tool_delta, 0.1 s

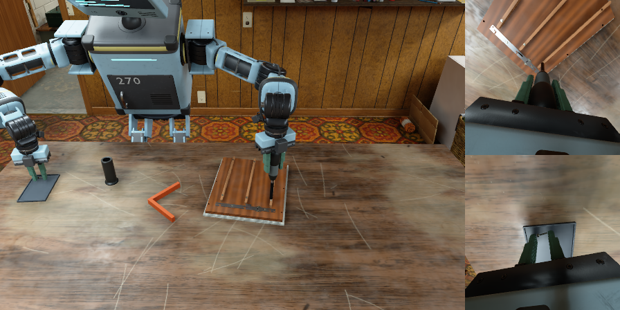R -713 812 1052, 0 100 0, 98 0 19, 23. L 125 659 902, 1 100 -1, 91 0 41, 36. Base. Camera 1587, 0 56 83, 100 0 0

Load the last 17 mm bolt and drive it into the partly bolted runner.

R500500501500500500499 L499500501500500500464 B500500500
